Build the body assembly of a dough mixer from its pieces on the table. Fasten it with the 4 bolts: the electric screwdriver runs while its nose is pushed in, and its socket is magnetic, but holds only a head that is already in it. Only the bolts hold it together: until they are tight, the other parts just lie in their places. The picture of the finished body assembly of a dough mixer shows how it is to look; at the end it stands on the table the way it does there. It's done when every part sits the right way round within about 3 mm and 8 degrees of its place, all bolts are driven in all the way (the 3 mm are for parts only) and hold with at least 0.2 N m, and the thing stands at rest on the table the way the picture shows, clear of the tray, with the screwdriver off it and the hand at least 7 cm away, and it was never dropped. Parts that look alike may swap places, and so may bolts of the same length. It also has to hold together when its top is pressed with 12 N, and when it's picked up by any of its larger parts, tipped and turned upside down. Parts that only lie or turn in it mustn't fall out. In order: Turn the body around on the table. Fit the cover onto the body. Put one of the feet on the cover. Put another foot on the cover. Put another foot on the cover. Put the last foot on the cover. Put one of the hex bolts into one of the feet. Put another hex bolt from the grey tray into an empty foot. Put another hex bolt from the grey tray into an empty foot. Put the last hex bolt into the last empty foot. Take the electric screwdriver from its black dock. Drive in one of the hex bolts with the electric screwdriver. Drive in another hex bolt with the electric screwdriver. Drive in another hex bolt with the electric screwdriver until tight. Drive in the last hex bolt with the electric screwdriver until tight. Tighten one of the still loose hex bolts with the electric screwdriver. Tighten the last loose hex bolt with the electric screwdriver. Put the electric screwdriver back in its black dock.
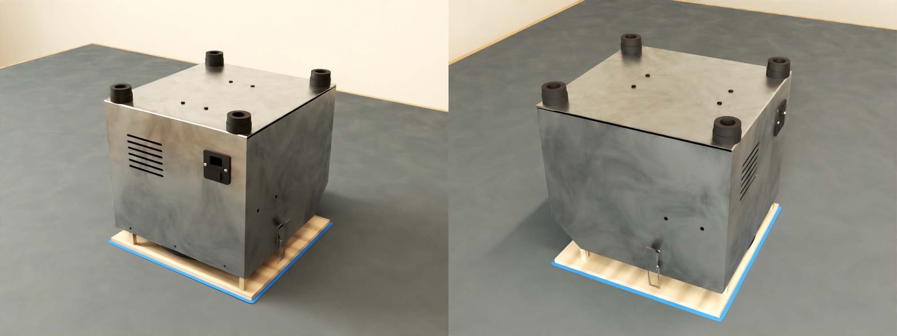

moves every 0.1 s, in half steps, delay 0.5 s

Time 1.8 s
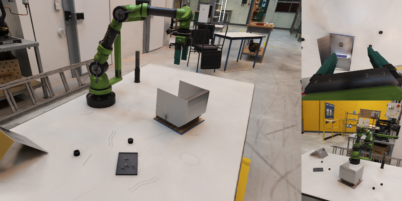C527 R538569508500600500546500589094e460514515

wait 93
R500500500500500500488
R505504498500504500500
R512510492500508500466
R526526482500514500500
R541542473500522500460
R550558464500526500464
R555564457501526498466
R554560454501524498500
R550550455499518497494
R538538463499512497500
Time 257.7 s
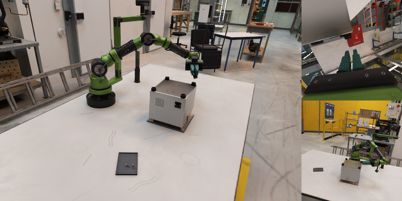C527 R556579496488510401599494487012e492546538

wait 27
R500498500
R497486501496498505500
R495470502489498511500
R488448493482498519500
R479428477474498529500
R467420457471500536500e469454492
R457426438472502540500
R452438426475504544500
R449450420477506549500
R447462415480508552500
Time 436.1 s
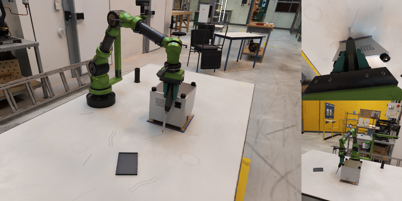C527 R523595454504600508410500543033e459519493

hold
hold
hold
hold
hold
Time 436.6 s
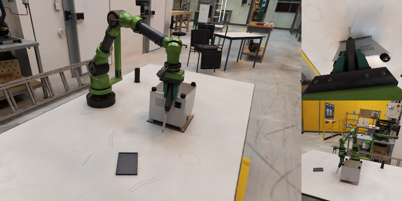C527 R523595454503600508410500543033e459519493

hold
hold
hold
hold
hold
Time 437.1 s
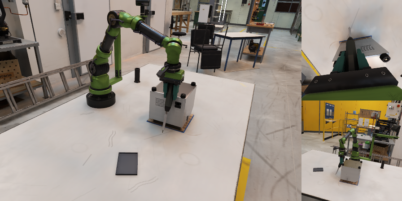C527 R523595454504600508410500543033e459519493

hold
hold
R505500504
hold
hold
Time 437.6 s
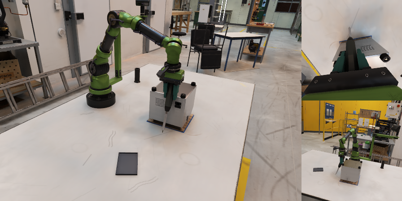C527 R523595454503600508409500543033e459519493

hold
hold
hold
hold
hold
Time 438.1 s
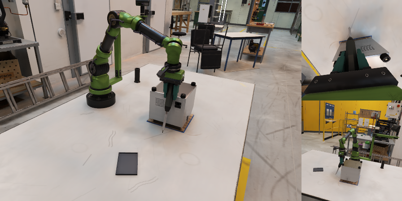C527 R523596454503600508409500543033e459519492

hold
hold
hold
hold
hold
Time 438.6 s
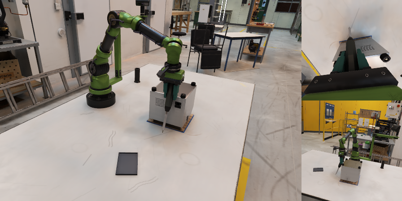C527 R523596454503600508409500543033e459519492

hold
hold
hold
hold
hold
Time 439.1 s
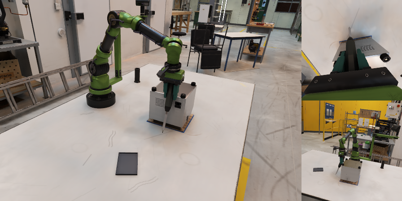C527 R523596454503600508409500543033e459519492

hold
hold
hold
hold
hold
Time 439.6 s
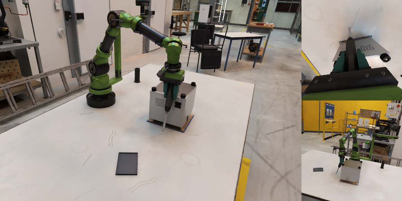C527 R523596454503600508409500543033e459519492

hold
hold
hold
hold
hold
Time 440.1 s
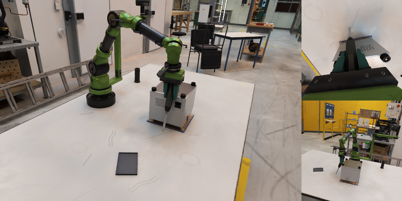C527 R523596454503600508409500543033e459519492

hold
hold
hold
hold
hold
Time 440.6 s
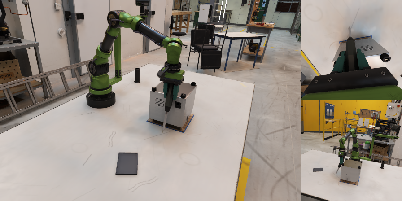C527 R523596454503600508409500543033e459519492

hold
hold
hold
hold
hold
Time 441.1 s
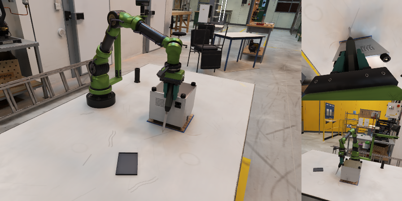C527 R523596454503600508409500543033e459519492

hold
hold
hold
hold
hold
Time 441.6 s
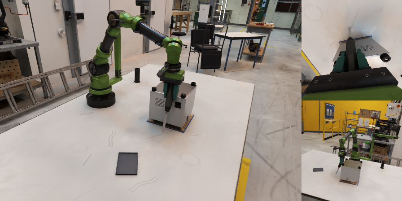C527 R523596454503600508409500543033e459519492

hold
hold
hold
hold
hold
hold
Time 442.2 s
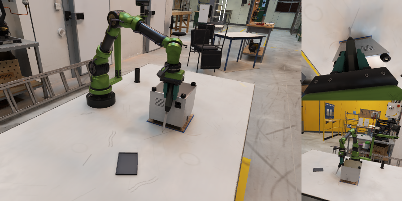C527 R523596454503600508409500543033e459519492

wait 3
R501498503
hold
R500498500
hold
R499498497
R497498492
R492496486
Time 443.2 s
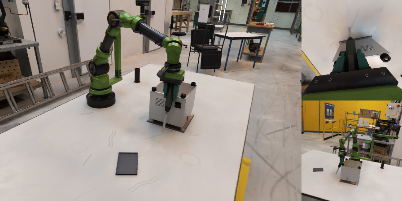C527 R523596454504600508409500543033e459519492

R491496484
R493496484
R495498490
hold
R498498499
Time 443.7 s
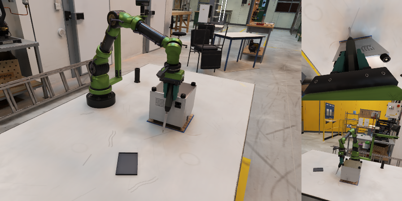C527 R523596453504600508409500542033e459519492

hold
hold
hold
hold
hold
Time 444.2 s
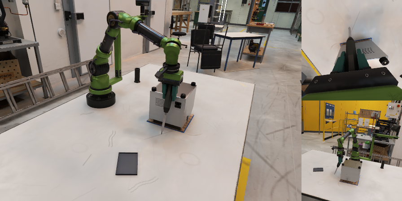C527 R522595450504600508410500543033e459519491

hold
hold
hold
hold
hold
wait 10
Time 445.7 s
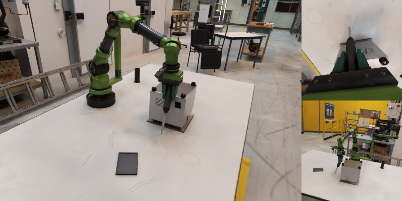C527 R521595450504600508410500543033e459519491

hold
hold
hold
hold
hold
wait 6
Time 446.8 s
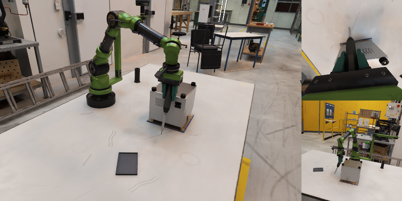C527 R521595450504600508410500543033e459519491

hold
hold
hold
hold
hold
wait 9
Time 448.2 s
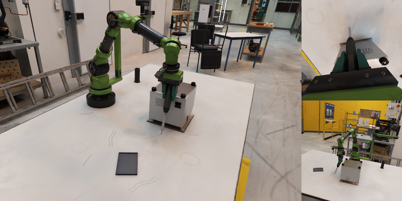C527 R521595450504600508410500543033e459519491

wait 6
R500494500
R499482497500502500500
R496464494
R495442492501502498500
R493424491501504496500
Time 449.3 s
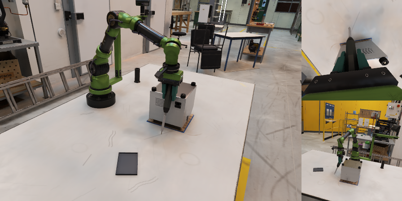C527 R521595450504600508410500543033e459519491

R494414493503504497500e484494496
R494410498503504497500
R496410505503506497500
R502414518503506497500
R507418531506506496500
